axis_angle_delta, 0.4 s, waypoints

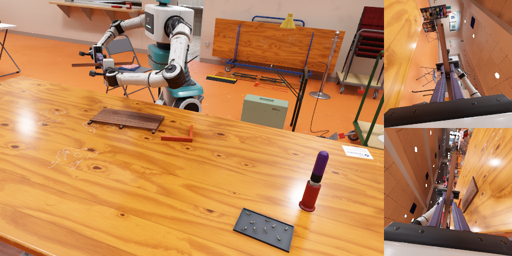R 401 -1 189, -8 100 0, 0 0 -100, 26. L 398 43 190, 8 -100 0, 0 0 100, 15. Base. Camera 507 1566 570, -35 -83 -44, -93 36 7

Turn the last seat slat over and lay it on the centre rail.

right position: 0.0 1.7 0.0; rotation: -0.16 0.05 0.99 2.5
left position: -0.2 1.7 0.0; rotation: 0.10 -0.01 1.00 2.5; gripper: 0.0
base: 0.0 0.0 12.8
